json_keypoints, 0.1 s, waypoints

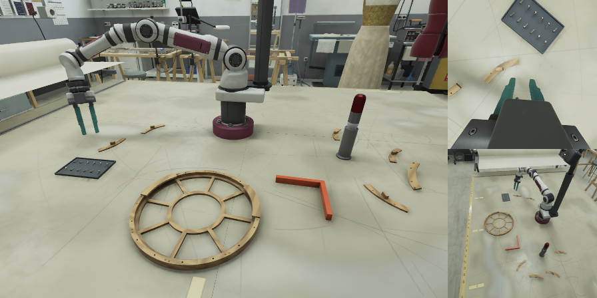R 218 -494 63, 23 15 -96, 56 -83 0, 30. Camera 882 136 418, -85 -17 -49, -19 98 -1
{"arm": {"points": [190.2, -511.9, 178.2, 203.8, -472.8, 62.8, 232.2, -514.3, 63.0]}}

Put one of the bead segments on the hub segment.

{"arm": {"points": [191.7, -511.2, 177.5, 204.3, -471.9, 62.0, 232.6, -513.4, 61.9]}}
